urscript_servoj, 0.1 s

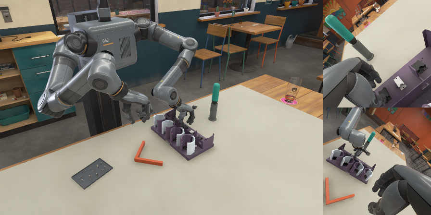R joints 27 45 2 109 82 -100 -34, 540 -261 293, 0 1 -100, 34 94 1, 23, tips 17 27 123, 25 66 125, 6 66 125, -13 40 67. L joints 66 38 -95 106 53 -101 161, 495 116 55, 0 0 -100, -29 -96 0, 26, tips 17 -27 123, 26 -70 125, 6 -69 124, -13 -42 58. Torso joints 682. Base. Camera 1042 -695 731, -57 64 -51, 75 66 -1
servoj([0.4723, 0.7910, 0.0340, 1.9081, 1.4368, -1.7428, -0.5868]) # right
rq_move(194) # right
set_thumb([0.017, 0.027, 0.123]) # right
set_index([0.025, 0.066, 0.125]) # right
set_middle([0.006, 0.066, 0.125]) # right
set_ring([-0.013, 0.040, 0.067]) # right
servoj([1.1462, 0.6700, -1.6584, 1.8415, 0.9288, -1.7612, 2.8177]) # left
rq_move(187) # left
set_thumb([0.017, -0.027, 0.123]) # left
set_index([0.026, -0.070, 0.125]) # left
set_middle([0.006, -0.069, 0.124]) # left
set_ring([-0.013, -0.042, 0.058]) # left
set_torso([0.682])
set_base([0.000, 0.000, 0.0000])

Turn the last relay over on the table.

rq_move(193) # right
set_index([0.025, 0.067, 0.125]) # right
set_ring([-0.013, 0.041, 0.067]) # right
servoj([1.1586, 0.6886, -1.6350, 1.8754, 0.9469, -1.7891, 2.8143]) # left
rq_move(184) # left
set_thumb([0.017, -0.026, 0.123]) # left
set_index([0.026, -0.069, 0.124]) # left
set_ring([-0.013, -0.041, 0.062]) # left
set_base([0.000, 0.000, -0.0005])
